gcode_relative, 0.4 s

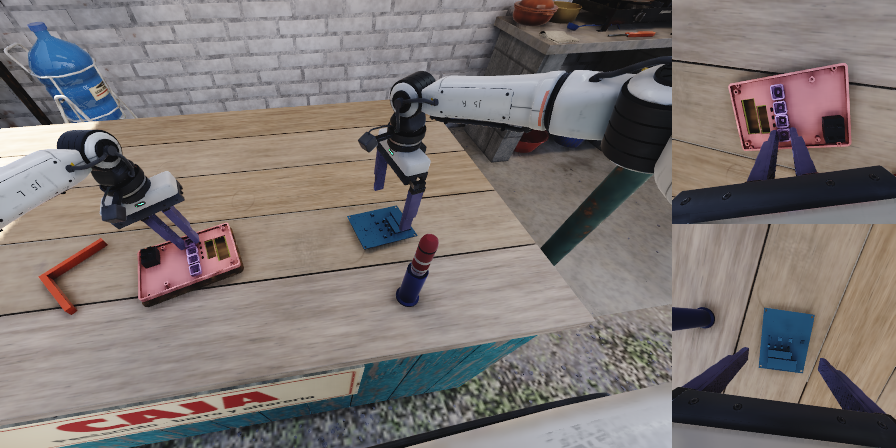R 582 -236 81, 0 -1 -100, 99 13 0, 128. L 599 241 43, 4 -17 -98, -24 95 -18, 22. Base. Camera 145 -16 557, 64 -13 -76, -20 -98 0

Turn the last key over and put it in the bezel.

T2 G91 G1 X0.0 Y-0.9 Z-0.9 A4.4 B0.8 C0.0 S0.2
